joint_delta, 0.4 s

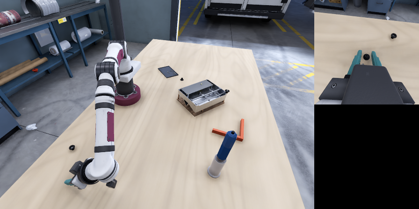R joints 67 76 48 -72 98 100, 38 -505 33, -72 0 -70, 0 100 0, 30. Camera 400 -648 591, -23 71 -66, 95 30 0

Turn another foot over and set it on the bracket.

R500512495503492508503
